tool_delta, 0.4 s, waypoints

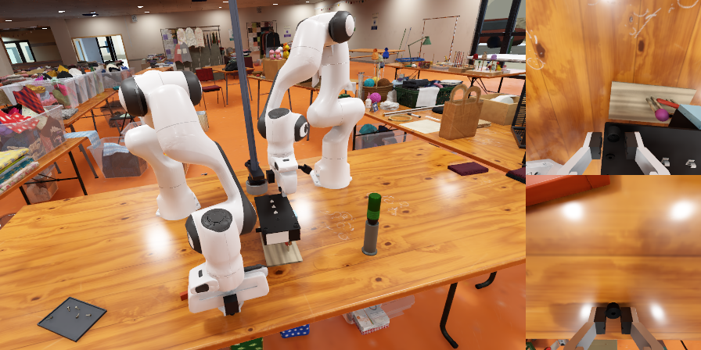R -129 634 534, -1 100 0, 97 1 24, 15. L 33 501 914, 0 100 0, 24 0 -97, 24. Camera 651, -3 43 90, 100 7 0

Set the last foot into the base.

R501500496500500500496 L500500498500500500496
